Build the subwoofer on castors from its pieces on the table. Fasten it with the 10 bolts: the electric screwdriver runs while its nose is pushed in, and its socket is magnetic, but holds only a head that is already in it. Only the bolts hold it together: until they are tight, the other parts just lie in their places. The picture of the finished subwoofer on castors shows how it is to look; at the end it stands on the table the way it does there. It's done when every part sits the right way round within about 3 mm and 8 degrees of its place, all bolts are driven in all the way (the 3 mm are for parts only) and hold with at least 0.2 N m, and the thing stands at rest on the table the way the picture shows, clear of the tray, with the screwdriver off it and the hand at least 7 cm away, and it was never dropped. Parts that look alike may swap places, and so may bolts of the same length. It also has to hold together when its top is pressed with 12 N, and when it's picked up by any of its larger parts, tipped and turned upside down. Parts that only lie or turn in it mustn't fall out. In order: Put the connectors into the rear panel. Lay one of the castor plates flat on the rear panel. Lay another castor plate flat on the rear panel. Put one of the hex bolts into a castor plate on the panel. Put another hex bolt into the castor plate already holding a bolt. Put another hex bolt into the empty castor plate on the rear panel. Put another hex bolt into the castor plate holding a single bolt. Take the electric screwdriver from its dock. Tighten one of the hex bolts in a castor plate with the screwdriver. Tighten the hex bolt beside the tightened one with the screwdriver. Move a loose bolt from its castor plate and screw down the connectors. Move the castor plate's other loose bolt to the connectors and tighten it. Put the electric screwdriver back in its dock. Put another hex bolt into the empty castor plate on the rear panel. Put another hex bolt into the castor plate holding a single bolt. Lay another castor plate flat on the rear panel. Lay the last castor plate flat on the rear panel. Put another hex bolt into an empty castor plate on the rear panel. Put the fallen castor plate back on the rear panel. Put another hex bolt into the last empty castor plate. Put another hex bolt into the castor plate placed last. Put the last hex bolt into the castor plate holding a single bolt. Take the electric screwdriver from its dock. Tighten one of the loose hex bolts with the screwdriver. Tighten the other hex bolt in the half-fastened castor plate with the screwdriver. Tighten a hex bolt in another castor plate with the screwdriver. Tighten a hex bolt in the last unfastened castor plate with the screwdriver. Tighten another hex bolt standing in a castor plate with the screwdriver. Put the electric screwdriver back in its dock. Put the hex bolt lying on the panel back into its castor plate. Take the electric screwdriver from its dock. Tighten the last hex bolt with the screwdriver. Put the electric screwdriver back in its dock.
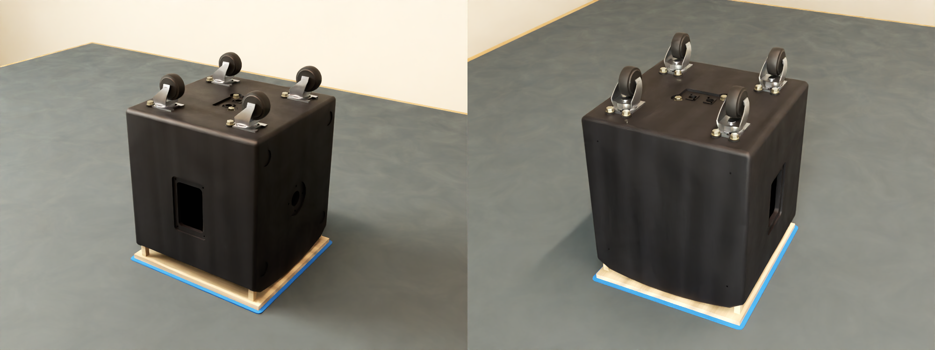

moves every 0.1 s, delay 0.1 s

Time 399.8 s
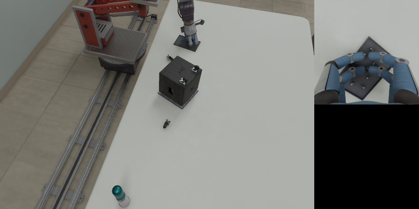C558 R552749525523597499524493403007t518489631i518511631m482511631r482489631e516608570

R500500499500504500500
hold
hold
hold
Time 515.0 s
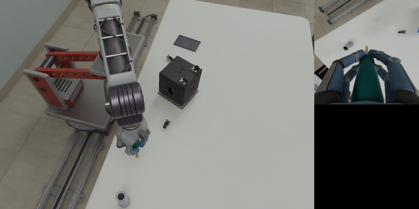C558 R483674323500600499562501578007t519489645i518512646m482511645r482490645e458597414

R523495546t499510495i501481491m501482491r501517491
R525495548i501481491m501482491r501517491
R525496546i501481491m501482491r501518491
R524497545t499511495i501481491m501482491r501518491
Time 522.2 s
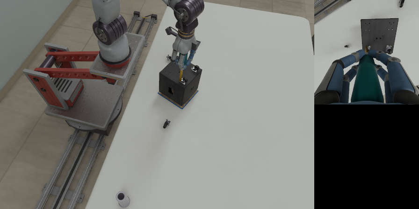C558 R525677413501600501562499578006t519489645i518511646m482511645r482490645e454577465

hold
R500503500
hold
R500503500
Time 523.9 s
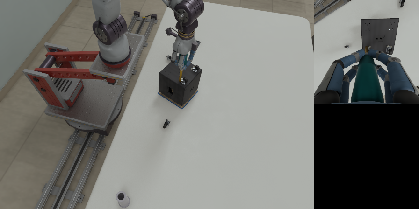C558 R525678413501600501562499578006t519489645i518511645m482510645r482490645e455577464

hold
R500503500
hold
hold
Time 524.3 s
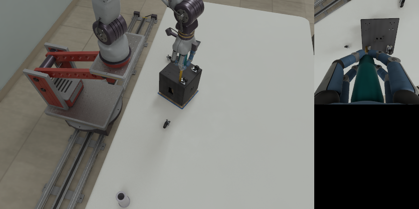C558 R525678413501600501562499578006t519489645i518511645m482510645r482490645e455577464

hold
R500503500
hold
hold
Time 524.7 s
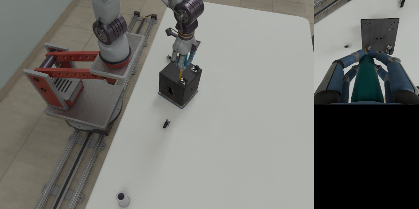C558 R525678413501600501562499578006t519489645i518511645m482510645r482490645e455577464

R500503500
hold
hold
R500503500
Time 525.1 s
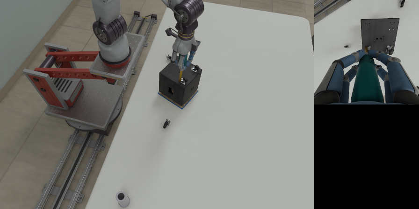C558 R525678413501600501562499578006t519489645i518511645m482510645r482490645e455577464

hold
hold
R500503500
hold
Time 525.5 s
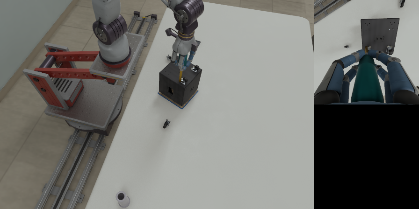C558 R525678413501600501562499578006t519489645i518511645m482510645r482490645e455577464

hold
R500504501
hold
R500503500
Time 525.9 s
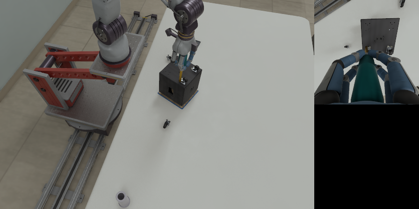C558 R525678413501600501562499578006t519489645i518511645m482510645r482490645e455577464

hold
hold
hold
R500503500
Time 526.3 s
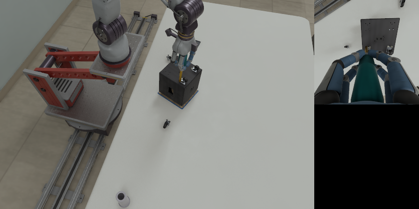C558 R525678413501600501562499578006t519489645i518511645m482510645r482490645e455577464

hold
hold
hold
hold
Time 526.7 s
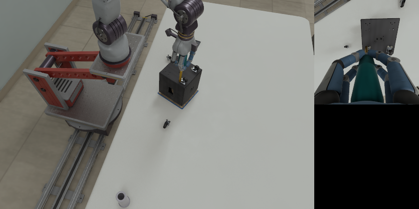C558 R525679413501600501562499579006t519489645i518510645m482511645r482490645e455577464

R500503500t499510495i500483492m500484492
Ri500484492r500515493
Rm500485492
hold
R500501500
R500497500m500484492
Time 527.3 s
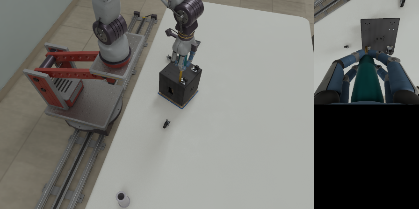C558 R525679413501600501562499578006t519489645i518511645m482510645r482490645e455577464

R501491501i500483492
R503484503r500516492
R506477504
R509477503499500501500
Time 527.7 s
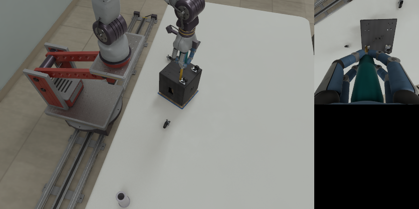C558 R526674414501600501562499578006t519489645i518511645m482510645r482490645e454577465

R509481503
R507486503i500484492
R504492502
hold
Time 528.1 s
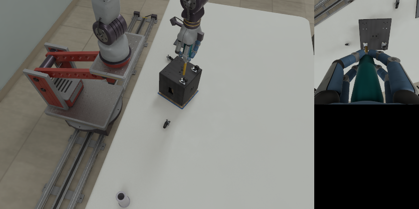C558 R529667415500600500562500578006t519489645i518511645m482510645r482490645e454577466

hold
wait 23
R499502500i500483492
R498507501
R497511502501501499500
